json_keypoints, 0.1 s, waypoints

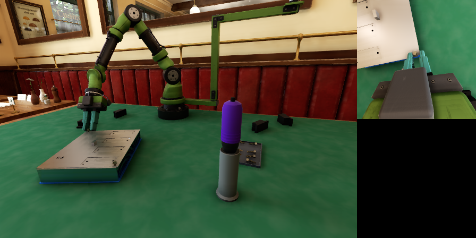R 393 -169 52, 51 18 -84, 35 -94 0, 19. Camera 831 410 283, -86 -40 -31, -40 91 -4
{"arm": {"points": [332.3, -191.2, 152.6, 386.5, -150.9, 51.5, 399.9, -187.2, 51.7]}}

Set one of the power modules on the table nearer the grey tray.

{"arm": {"points": [332.0, -190.7, 160.2, 386.1, -150.4, 59.1, 399.6, -186.8, 59.2]}}
